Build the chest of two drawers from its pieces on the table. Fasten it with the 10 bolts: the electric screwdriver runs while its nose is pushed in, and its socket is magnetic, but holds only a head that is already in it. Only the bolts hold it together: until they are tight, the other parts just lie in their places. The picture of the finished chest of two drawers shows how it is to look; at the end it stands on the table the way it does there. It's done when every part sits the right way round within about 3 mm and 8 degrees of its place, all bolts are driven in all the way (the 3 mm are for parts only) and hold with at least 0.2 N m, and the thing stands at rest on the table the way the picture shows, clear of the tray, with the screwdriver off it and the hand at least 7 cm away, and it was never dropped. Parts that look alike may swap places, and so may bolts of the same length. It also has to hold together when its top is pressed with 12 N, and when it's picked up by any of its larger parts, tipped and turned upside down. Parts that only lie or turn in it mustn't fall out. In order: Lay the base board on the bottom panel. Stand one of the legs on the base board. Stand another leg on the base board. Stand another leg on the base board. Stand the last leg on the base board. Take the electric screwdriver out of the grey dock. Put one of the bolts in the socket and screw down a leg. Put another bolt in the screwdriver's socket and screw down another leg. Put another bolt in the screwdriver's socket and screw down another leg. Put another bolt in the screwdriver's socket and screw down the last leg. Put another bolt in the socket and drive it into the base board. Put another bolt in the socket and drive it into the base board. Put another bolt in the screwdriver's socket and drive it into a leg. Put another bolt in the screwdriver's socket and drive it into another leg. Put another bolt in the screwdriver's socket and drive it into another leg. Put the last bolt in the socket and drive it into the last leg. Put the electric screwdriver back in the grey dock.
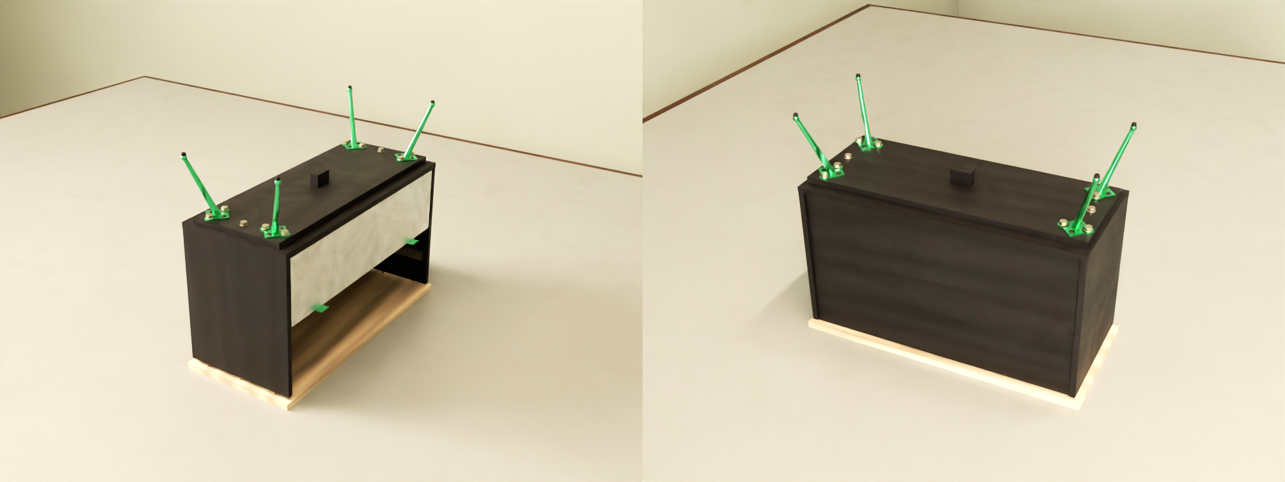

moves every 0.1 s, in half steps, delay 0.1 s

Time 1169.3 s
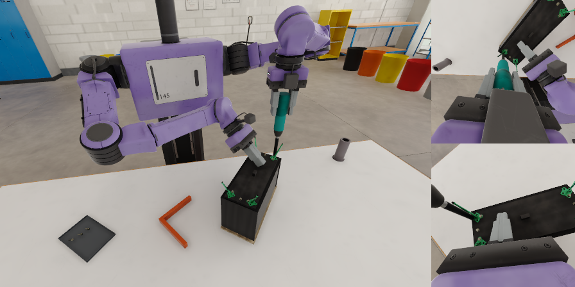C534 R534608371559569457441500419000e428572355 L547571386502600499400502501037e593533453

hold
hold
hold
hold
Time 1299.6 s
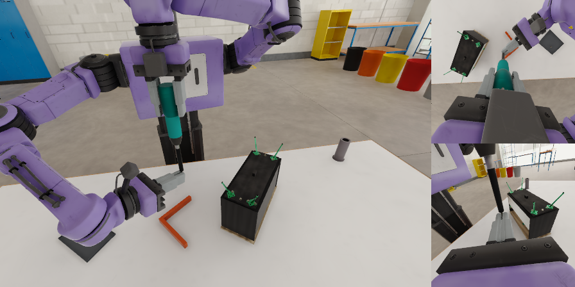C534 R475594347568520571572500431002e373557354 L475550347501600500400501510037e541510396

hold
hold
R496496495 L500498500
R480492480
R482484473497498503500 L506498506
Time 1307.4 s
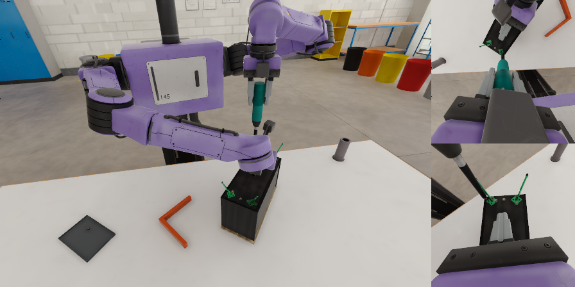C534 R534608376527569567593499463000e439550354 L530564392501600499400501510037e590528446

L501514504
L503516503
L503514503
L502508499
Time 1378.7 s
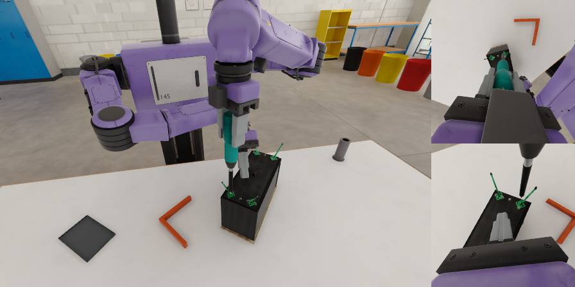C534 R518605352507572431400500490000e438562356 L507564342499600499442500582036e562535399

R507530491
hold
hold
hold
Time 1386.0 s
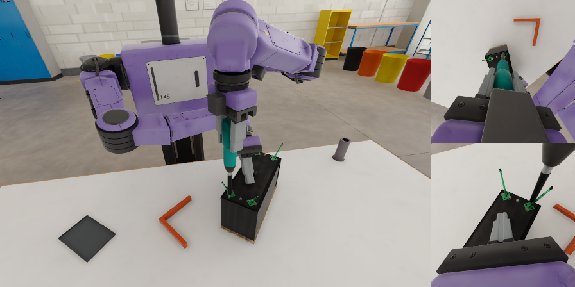C534 R521608351511569428401500485000e439564357 L506568343499600498442501582036e563538399

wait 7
L500500500
L502504499
L502510499
L502512499
L500514500
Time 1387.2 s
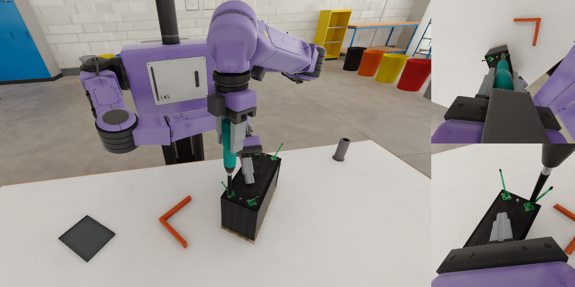C534 R521608351511569428401500485000e439564357 L506569343499600498443501582036e563538399

L500512500
L500514500
L499516498
hold
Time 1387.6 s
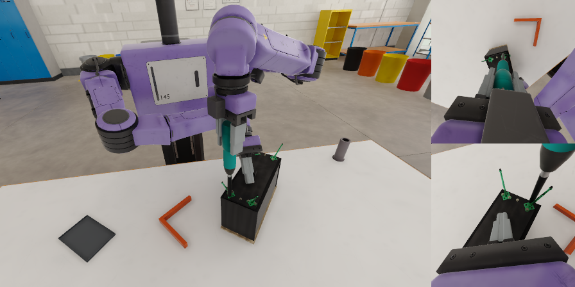C534 R521608351511569428401500485000e439564357 L506570343499600498442501582036e564539399

hold
L501512497
hold
hold
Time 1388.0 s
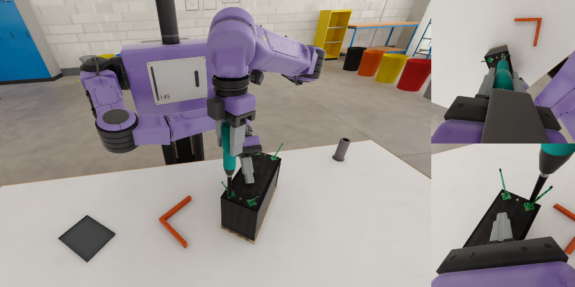C534 R521608351511569428401500485000e439564357 L506571343499600498442501582036e563539399

hold
hold
hold
hold
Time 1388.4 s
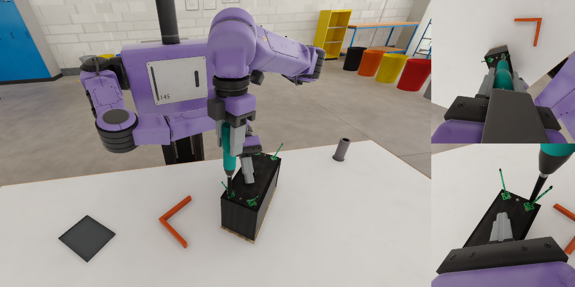C534 R521608351511569428401500485000e439564357 L506571343499600498442501582036e563539399

L501512497
L502512499
hold
L502512499
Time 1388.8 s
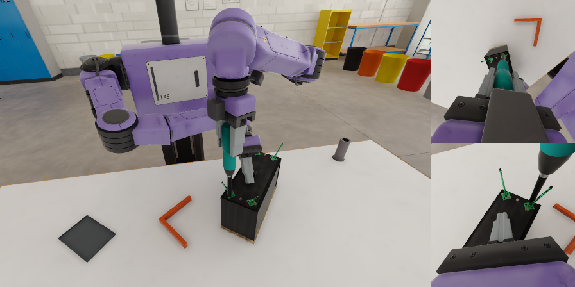C534 R521608351511569428401500485000e439564357 L506571343499600498442501582036e564540399

hold
L501512497
hold
L501514497
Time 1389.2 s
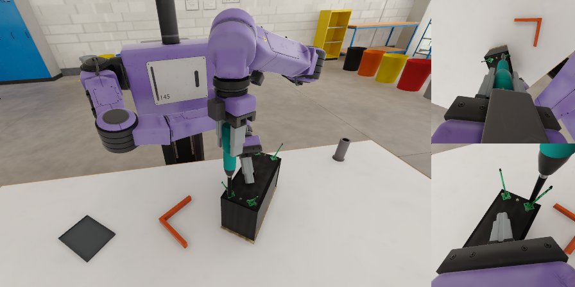C534 R520608351511569428401500485000e439564357 L506571343499600498442501582036e564540399

hold
hold
hold
hold
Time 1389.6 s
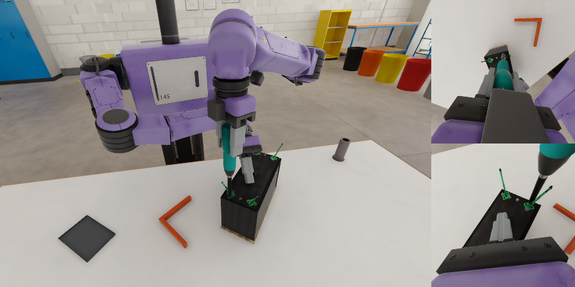C534 R520608351511569428401500485000e439564357 L506571343499600498442501582036e564540399

hold
hold
hold
hold
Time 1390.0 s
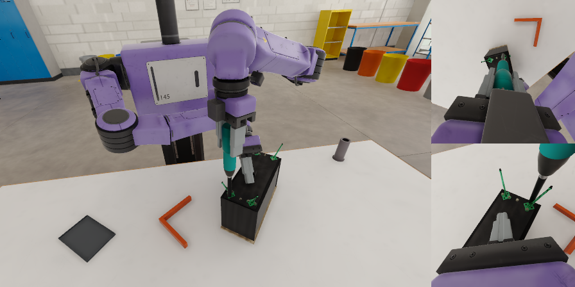C534 R520608351511569428401500485000e439564357 L506571343499600498442501582036e564540399

Le499514498
hold
hold
hold
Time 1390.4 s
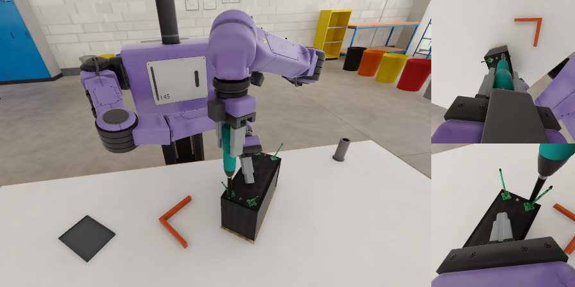C534 R520608351511569428401500485000e439564357 L506571343499600498442501582036e564541399

L501510497502500499500
hold
hold
L502510499
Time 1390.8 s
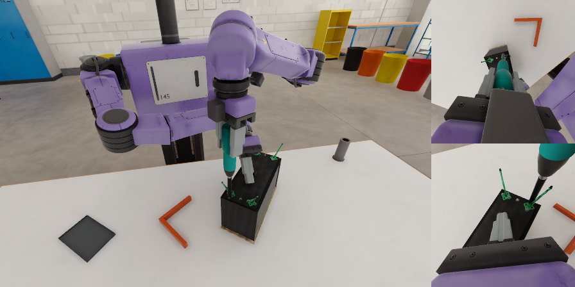C534 R520608351511569428401500485000e439564357 L506572343499600498443501582036e563541399

hold
L502510499
hold
L501504497
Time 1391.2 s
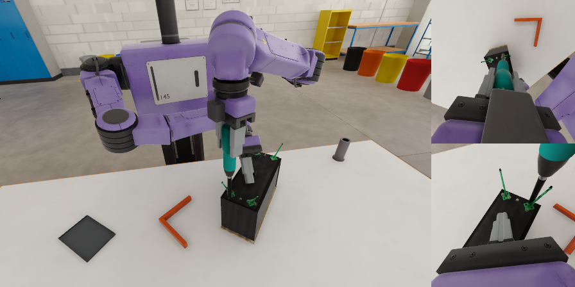C534 R520608351511569428401500485000e439564357 L506572343499600498443501582036e564541399

L502492499
L502480499
L501472497
L502460495
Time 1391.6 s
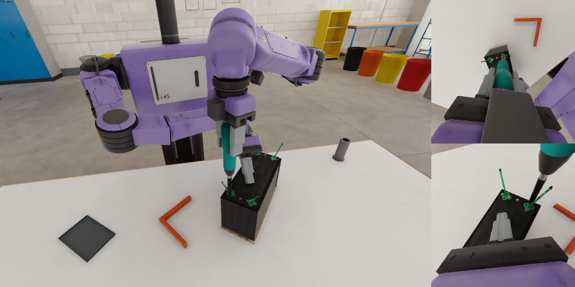C534 R521608351511569428401500485000e439564357 L506571343499600498442501582036e563540399

L502452495
L502458493
hold
L501486496
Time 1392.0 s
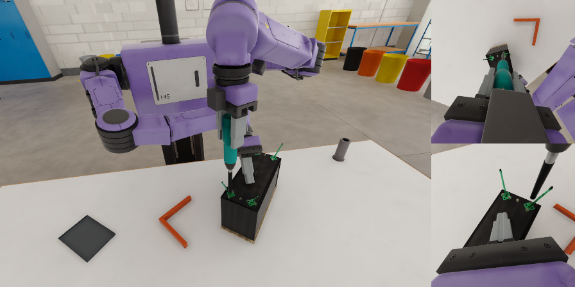C534 R521608351511569428401500485000e439564357 L506564342500600499443501582036e562535399

hold
hold
hold
hold
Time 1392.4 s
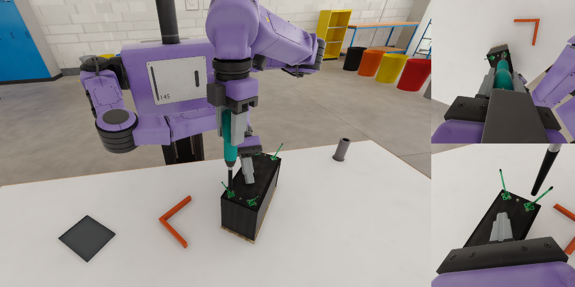C534 R521608351511569428401500485000e439564357 L506563342500600499443501582036e562533399

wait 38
R497506499 L500496500
R497486499 L499476498e495492498
R492462501504500501514e494486494 L503454501
R471440515509500501509 L517444511
R442430534513500502512 L537448525497500499500
R413428548518500502500e450436463 L566468547497500497500
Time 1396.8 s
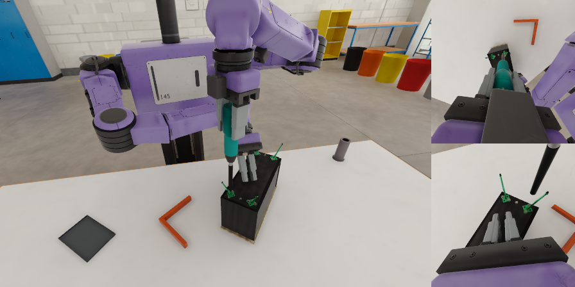C534 R520604351510571430401500485008e438562356 L507558342499600499443500582036e561531399

R397428556521500505511 L591488565497500497500
R390430561524502506500 L613506576497500497500
R386430562524502506509 L621514582e595522598
R388434561524502506500 L623516583499500496500
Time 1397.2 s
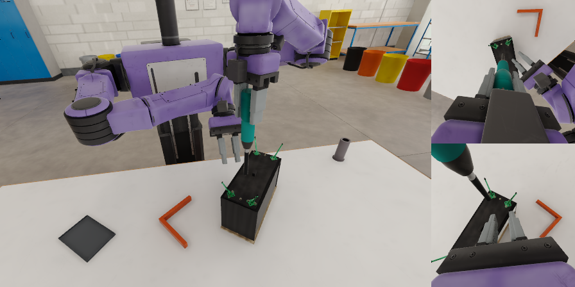C534 R505593359510577437401500484027e429552350 L519555350501600496443503582036e572530408

R393438556524502506504 L622516584
R407450548521502505500 L621518582501500496500e568528614
R425460540517502505500 L622516579501500496500
R452476526 L620516578
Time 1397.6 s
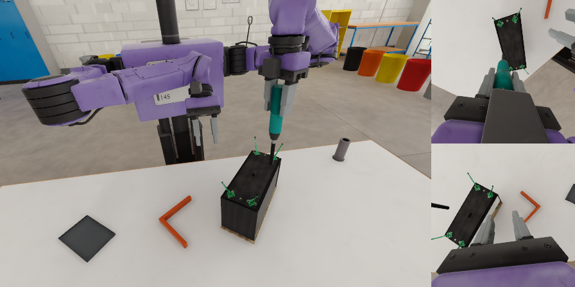C534 R488583369508585448401500484040e415537347 L540558364502600495443505582036e587535430

L620516578
R489496506503502503500 L618518579e530530619
L620520578501498497500
L621520577
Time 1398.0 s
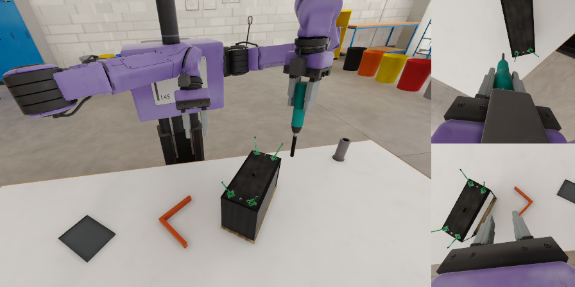C534 R483580371507587451401500485040e413534347 L557560374503600495443506582036e592538444

L624518579
L623518581
L623518581502500499500
L622518579
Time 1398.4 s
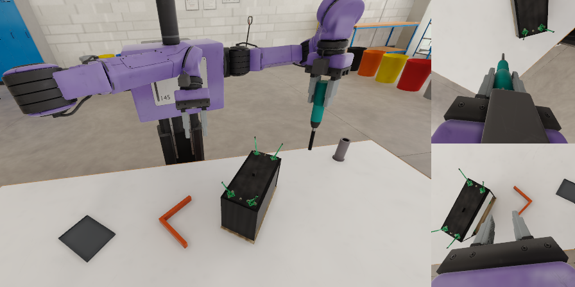C534 R483580371507587451401499485040e413534347 L576564386504600495442506581036e593542462

L621518576e483504589
L619518576504500501500
L618518581
L620518584503500501500e477500566
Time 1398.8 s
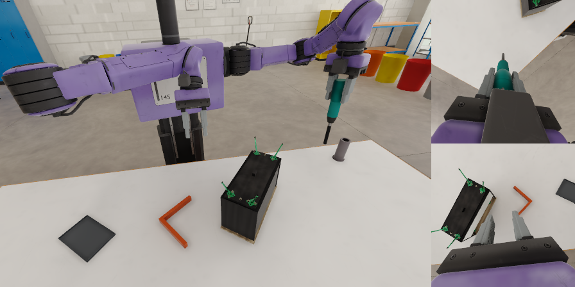C534 R483580371506587451401499485040e413534347 L595567398504600496442506581036e591543477

L620518584503502501500
L620516584501502504500
L616516581
L613516576501500504500
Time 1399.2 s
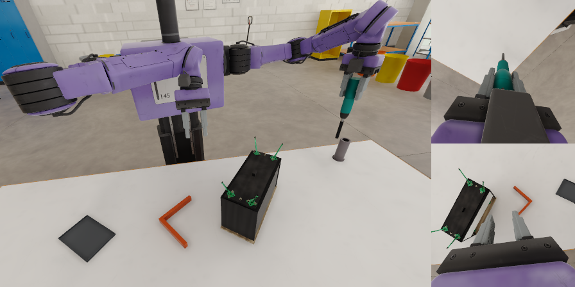C534 R483580371506587451401499485040e414534347 L614570410502600497443503582036e588544486

L606518570
L584524557503500501500
L559528540
L532522523
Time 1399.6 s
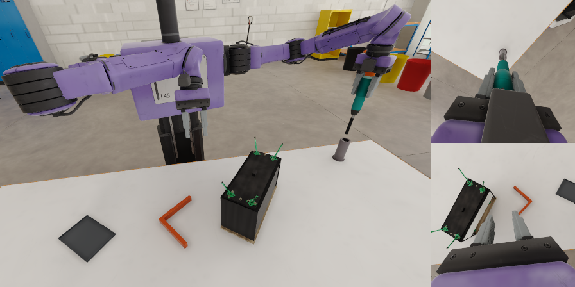C534 R483580371506587451401499485040e414534347 L632574422500600498443501582036e587545489

L514512510500500500500
L503502503
hold
hold
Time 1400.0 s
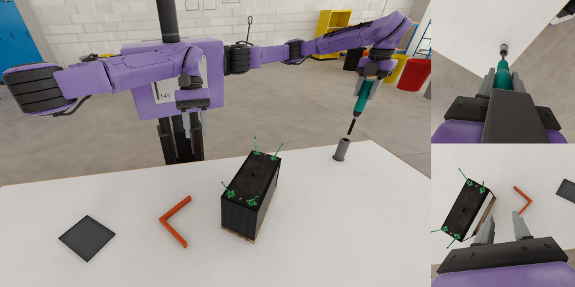C534 R483580371506587451401499485040e414534347 L635576424500600498443501582036e587545489

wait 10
L498498501
L498512501
L496528501
L496538501
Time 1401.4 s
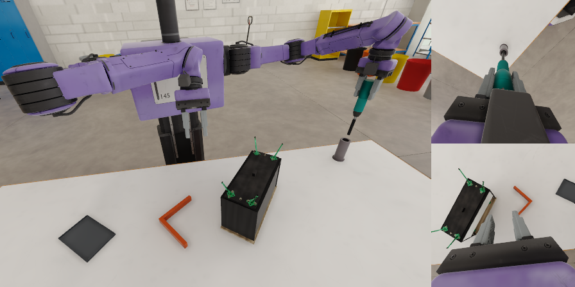C534 R483580371506587451401499485040e414534347 L635577424500600498443501582036e587545489

L498542501
L499548503
L499558504
L499572503
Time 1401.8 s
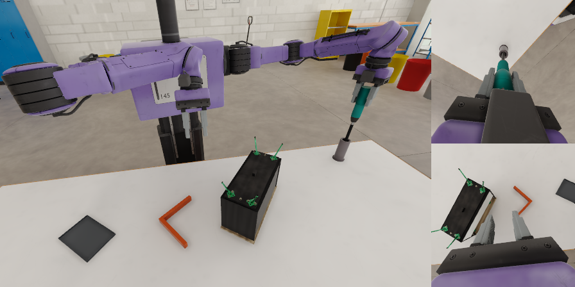C534 R483580371506587451401499485040e414534347 L635583425500600498443501582036e586546491

L498584501
L498584501e496500508
L498578501
L499562503
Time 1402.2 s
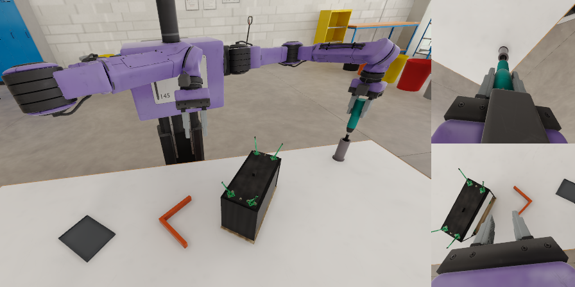C534 R483580371506587451401499485040e414534347 L635596425500600498443501582036e585547492

L499546503
L500532500
L500522500
L498514501
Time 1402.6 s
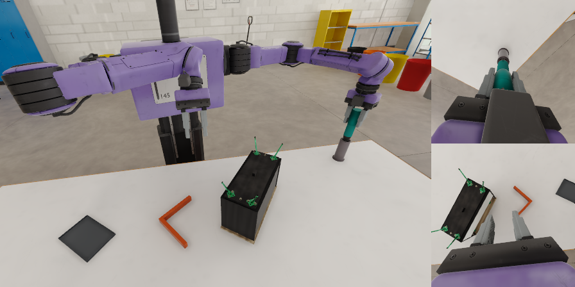C534 R483580371506587451401499485040e414533347 L635605425500600498443501582036e585547493

hold
hold
hold
hold
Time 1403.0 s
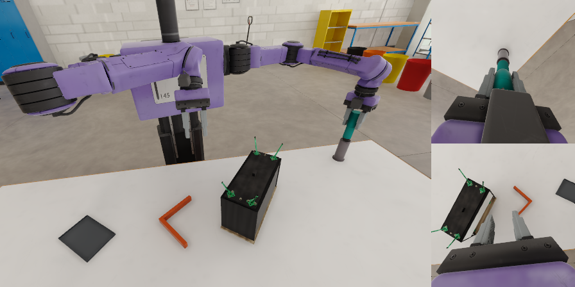C534 R483580371506587451401499485040e414533347 L635607425500600498443501582036e585547493

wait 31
L500502500500500500530
hold
hold
hold
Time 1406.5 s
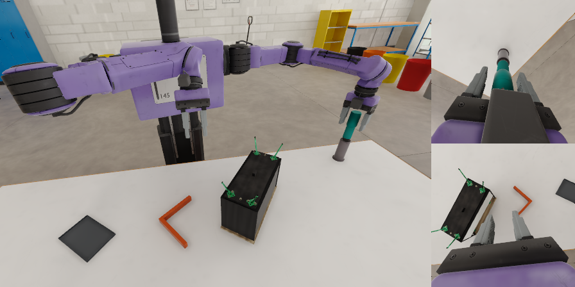C534 R483580371506587451401499485040e414533347 L635607425500600498443501582066e585547493

L500490500
L501472502
L501450502
L499434503
L499424503
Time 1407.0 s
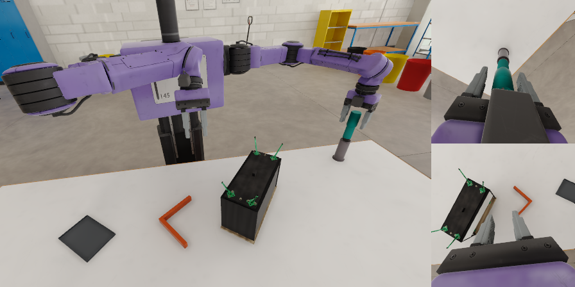C534 R483580371506587451401499485040e414533347 L635604425500600498443502582066e585547493

L498418501
L500414500
L499410496
L499414496
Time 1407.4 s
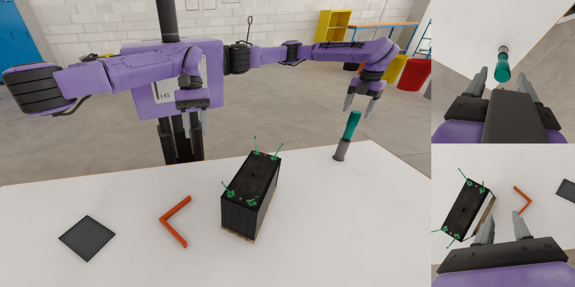C534 R483580371506587451401499485040e414533347 L635592425500600498443502582066e585546493

L499422496
L499440496
L499464498
hold
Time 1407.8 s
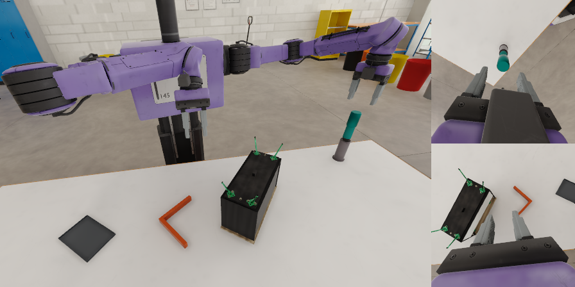C534 R483580371506587451401499485040e414533347 L635579425500600498443502582066e586545490

hold
hold
hold
hold
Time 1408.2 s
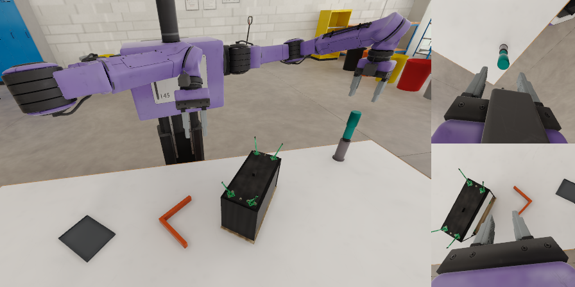C534 R483580371506587451401499485040e414533347 L635577425500600498443501582066e586545490

hold
hold
hold
hold
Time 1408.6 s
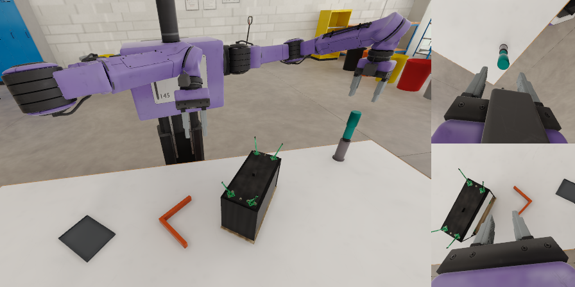C534 R483580371506587451401499485040e414533347 L635577425500600498443501582066e586545490

hold
hold
hold
hold
